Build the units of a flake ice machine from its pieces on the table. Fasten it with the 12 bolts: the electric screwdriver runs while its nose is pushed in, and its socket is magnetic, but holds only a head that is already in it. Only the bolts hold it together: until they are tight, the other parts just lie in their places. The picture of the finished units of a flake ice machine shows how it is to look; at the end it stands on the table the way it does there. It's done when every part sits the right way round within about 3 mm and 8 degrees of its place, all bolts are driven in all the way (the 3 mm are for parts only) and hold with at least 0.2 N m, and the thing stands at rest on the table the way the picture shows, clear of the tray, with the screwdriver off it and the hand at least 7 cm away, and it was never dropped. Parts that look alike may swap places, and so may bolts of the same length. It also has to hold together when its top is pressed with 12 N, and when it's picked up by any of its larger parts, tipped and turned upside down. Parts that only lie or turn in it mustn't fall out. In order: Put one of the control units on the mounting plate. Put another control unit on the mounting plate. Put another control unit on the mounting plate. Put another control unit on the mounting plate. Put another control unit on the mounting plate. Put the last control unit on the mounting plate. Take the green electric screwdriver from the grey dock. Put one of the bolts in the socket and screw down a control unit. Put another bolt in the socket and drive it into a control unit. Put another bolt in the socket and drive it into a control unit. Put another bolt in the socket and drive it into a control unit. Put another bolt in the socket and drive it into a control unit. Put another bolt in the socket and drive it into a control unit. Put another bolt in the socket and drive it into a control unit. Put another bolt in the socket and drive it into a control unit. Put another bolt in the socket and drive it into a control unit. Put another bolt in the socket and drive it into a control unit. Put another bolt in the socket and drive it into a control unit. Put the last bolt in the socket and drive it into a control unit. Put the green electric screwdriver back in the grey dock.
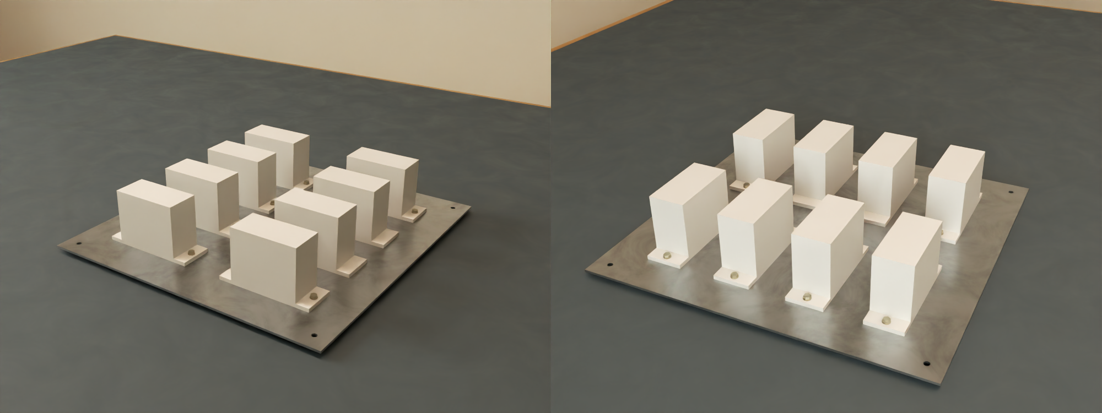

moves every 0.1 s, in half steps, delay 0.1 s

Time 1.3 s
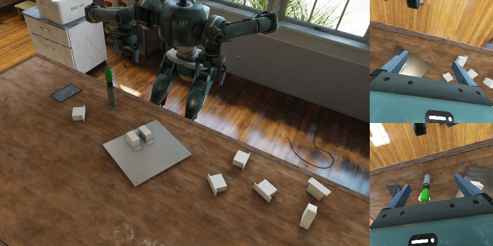C543 R436707591503600499585497447110e388675645 L535699538502600501587499450110e599646579

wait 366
L501500497498498501500
L502498495496496502500
L501498490493492504500
L499496487489490506500e509498511
L500496484486488508500
L500494479485484510500e515500515
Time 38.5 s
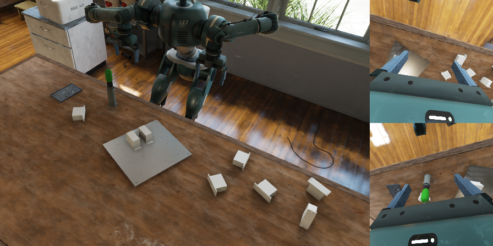C543 R436707591503600499585497447110e388675645 L535698537499600496589499455110e600646581

L502492474482482512500
L501488472481480515500e518504520
L500486470478478519500e520504523
L500482468475476521500
L498478467474476523500e524510523
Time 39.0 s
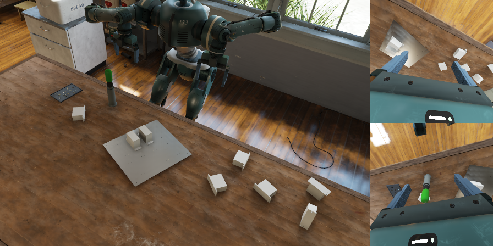C543 R436707591503600499584497447110e388675645 L536695530489597479595504470110e605647585

L497476465474476528500e523510526
L494468464474476531500e526514527
L492464468474478535500e527520524
L489460472474480540500e527522524
L485454476474482544500e527526524
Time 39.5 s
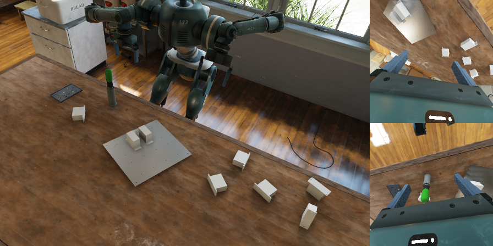C543 R436707591503600499585497447110e388675645 L535688521473584453596525488110e612651591

L480448481475486546500e526530522
L473442485474490548500e524534519
L465434487469500551500e522540515
L457426492461514549500e520544507
L451420495452526540500e515546498
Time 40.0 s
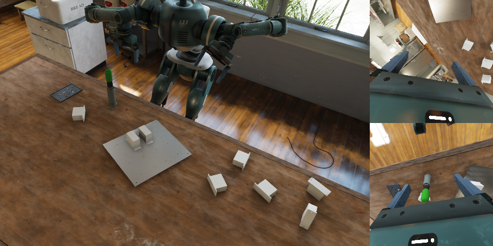C543 R436707591503600499584497447110e388675645 L529674517448552433578561487110e618659597

L451422502443534529500
L452428508434536518500
L455434518422536509500
L456450529411534496500
L459468541402530488500
